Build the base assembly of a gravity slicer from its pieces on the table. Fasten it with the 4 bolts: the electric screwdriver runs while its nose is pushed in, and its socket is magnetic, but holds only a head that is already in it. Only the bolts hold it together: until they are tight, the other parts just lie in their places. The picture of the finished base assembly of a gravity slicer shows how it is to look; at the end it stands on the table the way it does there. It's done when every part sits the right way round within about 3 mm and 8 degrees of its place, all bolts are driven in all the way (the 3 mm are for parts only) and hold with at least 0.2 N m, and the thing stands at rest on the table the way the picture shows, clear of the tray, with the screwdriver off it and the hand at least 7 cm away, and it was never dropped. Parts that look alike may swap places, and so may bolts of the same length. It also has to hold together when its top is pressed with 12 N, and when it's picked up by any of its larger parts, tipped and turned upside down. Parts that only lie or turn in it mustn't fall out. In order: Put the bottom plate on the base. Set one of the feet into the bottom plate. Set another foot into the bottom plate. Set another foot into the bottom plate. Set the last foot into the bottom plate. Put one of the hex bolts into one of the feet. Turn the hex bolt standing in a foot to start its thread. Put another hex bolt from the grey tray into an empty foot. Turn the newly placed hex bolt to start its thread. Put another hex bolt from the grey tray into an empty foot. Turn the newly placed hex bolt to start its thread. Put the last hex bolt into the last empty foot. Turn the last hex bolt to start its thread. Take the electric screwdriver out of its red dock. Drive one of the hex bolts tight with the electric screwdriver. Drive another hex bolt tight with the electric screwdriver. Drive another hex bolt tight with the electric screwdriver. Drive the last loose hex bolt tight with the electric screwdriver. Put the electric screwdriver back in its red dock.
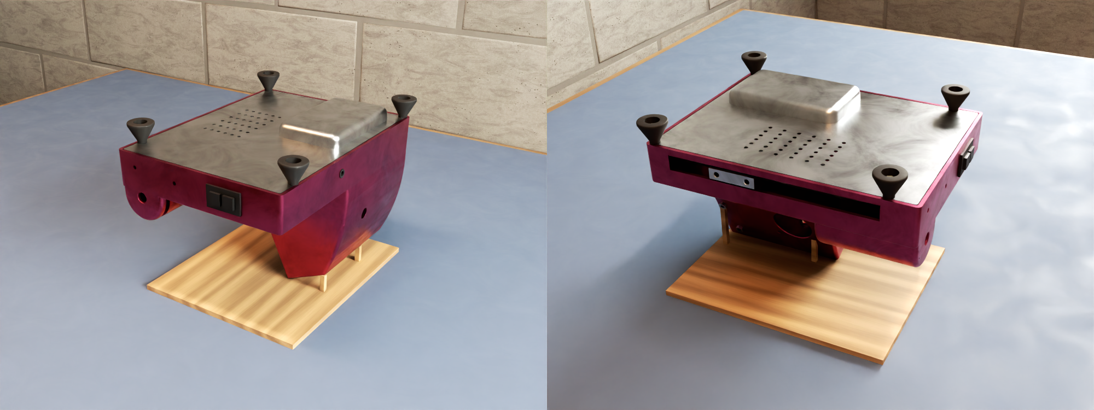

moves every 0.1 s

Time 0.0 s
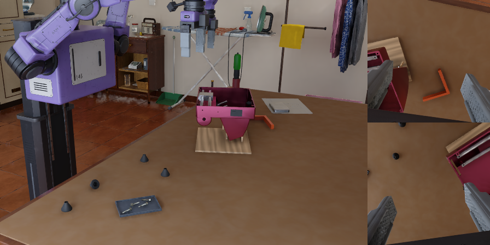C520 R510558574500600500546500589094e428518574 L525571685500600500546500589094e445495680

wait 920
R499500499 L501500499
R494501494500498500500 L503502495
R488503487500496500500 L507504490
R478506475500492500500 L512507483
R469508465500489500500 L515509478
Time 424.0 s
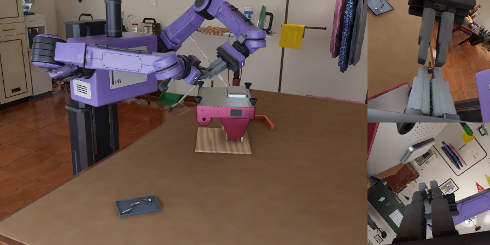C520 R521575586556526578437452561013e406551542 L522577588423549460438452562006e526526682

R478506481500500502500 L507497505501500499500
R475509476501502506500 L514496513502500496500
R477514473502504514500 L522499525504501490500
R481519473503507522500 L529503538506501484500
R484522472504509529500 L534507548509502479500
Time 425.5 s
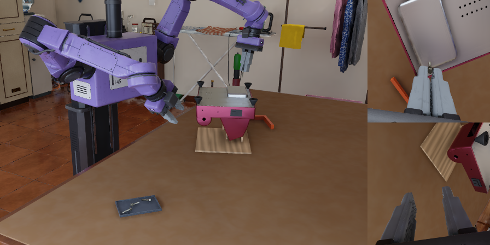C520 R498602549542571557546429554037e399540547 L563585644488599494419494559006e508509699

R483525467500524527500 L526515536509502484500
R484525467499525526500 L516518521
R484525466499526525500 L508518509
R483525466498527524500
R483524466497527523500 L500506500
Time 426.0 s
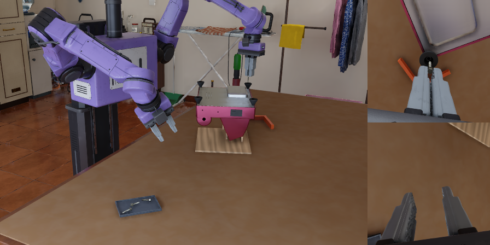C520 R491612535531585543584454529037e405535550 L569591651499600501420499560006e505508699

R482524467496528522500
R482523467495529521500
R482524467495530520500
R483523466494530519500
R483523466493531518500
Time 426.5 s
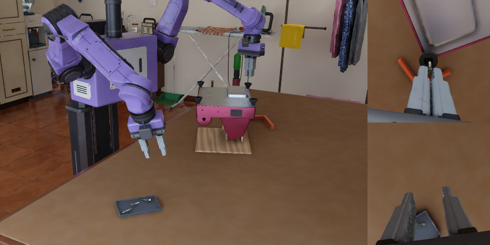C520 R483622521519594527598482492037e414532554 L569592651499600500420499560006e505508698

R483523466492531516500e522502506
R483523467492531515500
R483524467491531514500
R483524467490532513500
R484524468489531511500
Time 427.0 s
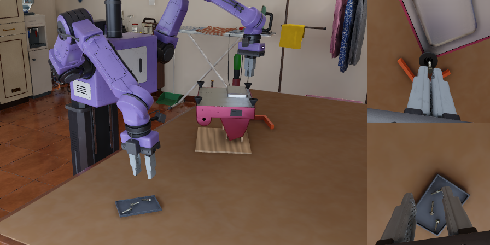C520 R476632506507599509586499449037e423534556 L569592651499600500420499560006e505508698

R486524472490527509500
R489524478492520507500
R493524487495512504500
R497521494
R499514499
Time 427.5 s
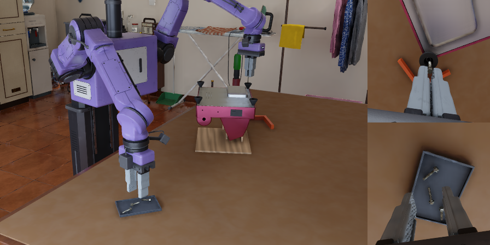C520 R472642499500600500572500431037e431540557 L569592651499600500420499560006e505508698

hold
R500501500500500500500
R500500500
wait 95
L500501500
L501503499
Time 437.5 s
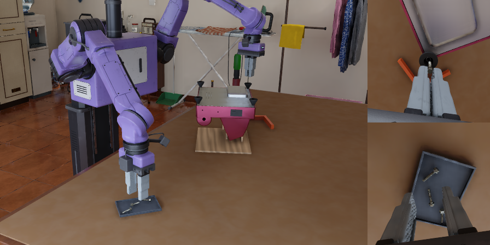C520 R472643499500600500572500431037e431541556 L569592651499600500420499560006e505508698

L501505499
L501506498
L501505499
hold
L500502500
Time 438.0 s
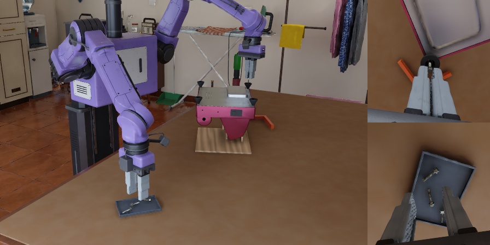C520 R472643499500600500572500431037e431541556 L569594651499600500420499560006e506508698

hold
hold
hold
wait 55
L500502501
L500504501
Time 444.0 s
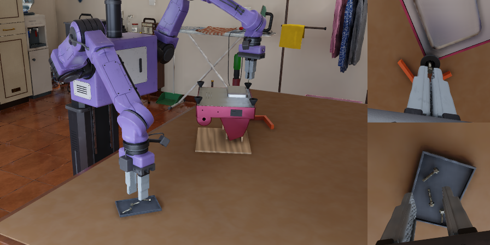C520 R472643499500600500572500431037e431541556 L569594651499600500420499560006e506509698

L500506501
L500506501
L500506500
L500505500e503501502
L500505500
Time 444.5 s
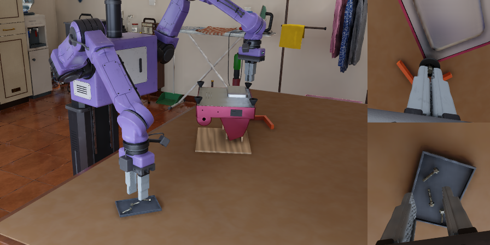C520 R472643499500600500572500431037e431541556 L569597651499600501420499560006e507509697

L501504500
L501504500
L500503500
L500502500
hold
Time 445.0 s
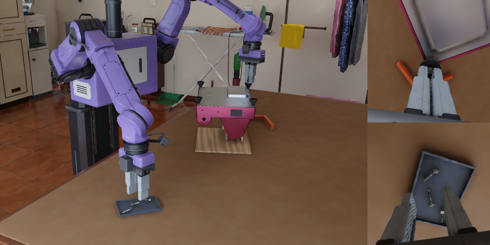C520 R472643499500600500572500431037e431541556 L569598651499600500420499560006e508509698

hold
hold
hold
hold
hold
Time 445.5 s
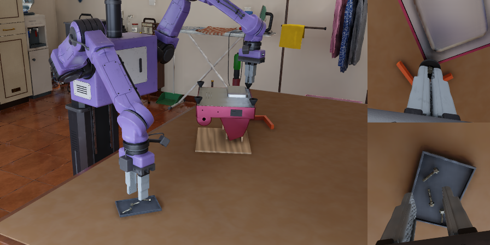C520 R472643499500600500572500431037e431541556 L569598651499600500420499560006e508509697

hold
hold
hold
hold
hold
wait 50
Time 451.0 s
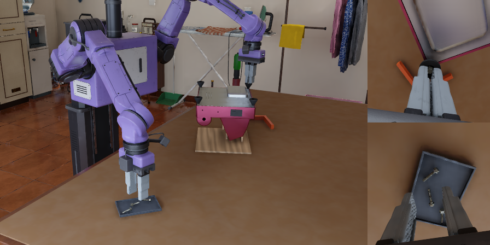C520 R472643499500600500572500431037e431541556 L569598651499600500420499560006e508509697

L500500500500500500514
L500500500500500500507
hold
L499498501
L499495500
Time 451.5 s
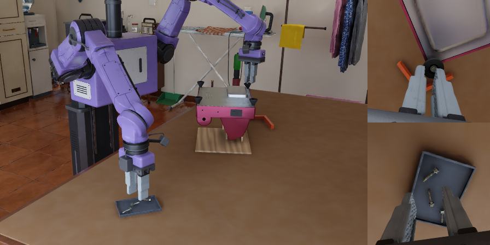C520 R472643499500600500572500431037e431541556 L569598651499600500420499560013e508509698

L497495497
L495497494500498499487
L495500494500489499500
L497501496500479500500
L499502498500480500500
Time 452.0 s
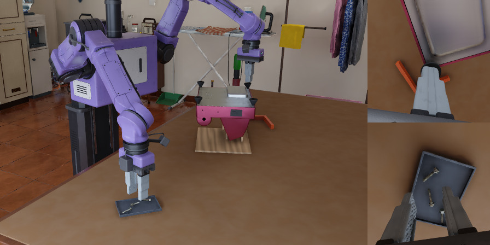C520 R472643499500600500572500431037e431541556 L568597649500600500414499551000e506508695

L500503500
L500504500
hold
L500503500
hold
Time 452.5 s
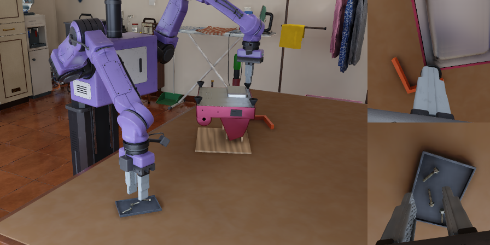C520 R472643499500600500572500431037e431541556 L568598649500600500409500542000e505508693

hold
hold
hold
hold
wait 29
L500502500500503501500
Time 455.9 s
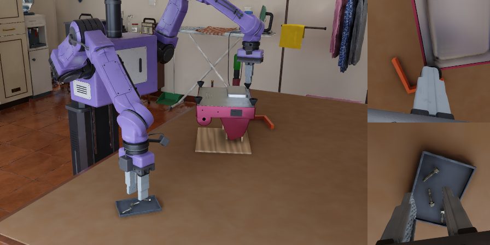C520 R472643499500600500572500431037e431541556 L568598649500600500409500542000e505508693

L500502500500522501500e509502512
L500502500500543500500
L500502501500560500500e521507530
L500502501500566500500
L500502500500568500500
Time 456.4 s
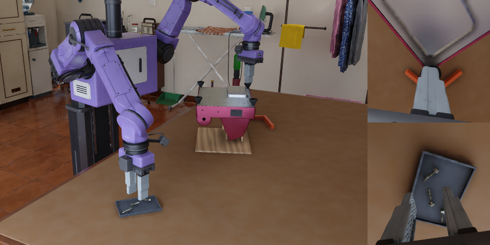C520 R472643499500600500572500431037e431541556 L568598649500600501446499584000e511510701

L500502500500569500500e525515532
L500502500500569500500
L500502500500568500500
L500502501500568500500e525522527
L500502500501568500500
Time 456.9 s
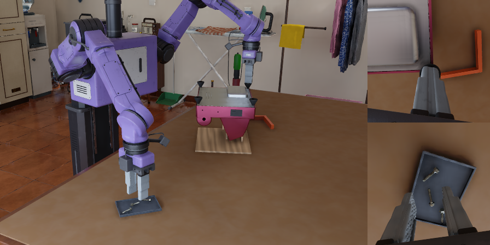C520 R472643499500600500572500431037e431541556 L567598650500600500540500592000e520517713

L500502500500568500500e524526524
L500502500500568500500
L500502501500568500500
L500502501500568500500e520526517
L500502501500568500500
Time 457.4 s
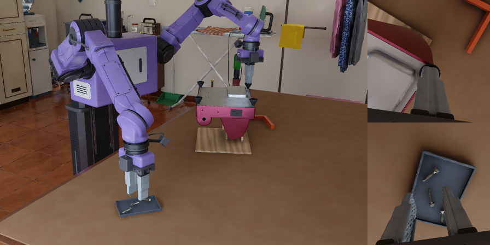C520 R472643499500600500572500431037e431541556 L568598650500600500598500517000e529527722

L501503500500568500500
L501503500500568500500e516525510
L501503500501568500500
L501503501501568500500
L501503501500568500500e511523507
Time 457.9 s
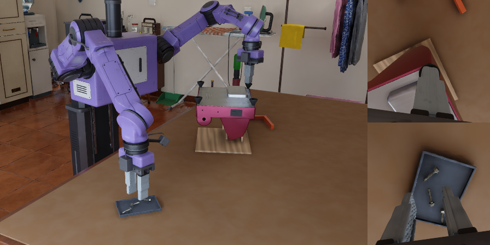C520 R472643499500600500572500431037e432540556 L568598650500600500569500428000e535536726

L501503501500568500500
L500503501500568500500
L501503501500568500500
L501503500500568500500e509519504
L501503500500568500500
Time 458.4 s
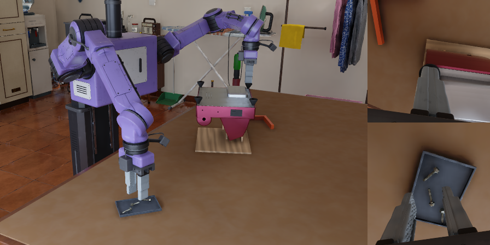C520 R472643499500600500572500431037e431541556 L569598650499600500478500402000e539544728

L501503500500568500500
L501503500500568500500
L501503500500568500500
L500503500500568500500e505516501
L500503500500566500500
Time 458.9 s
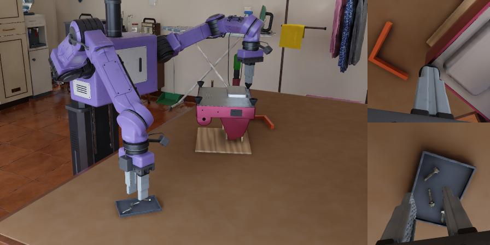C520 R472643499500600500572500431037e432540556 L569598649500600501407500463000e541550729

L500503500500556500500
L500503500500543500500
L500503500500533500500
L500503500500529501500e504511499
L500503500500526501500e507522498
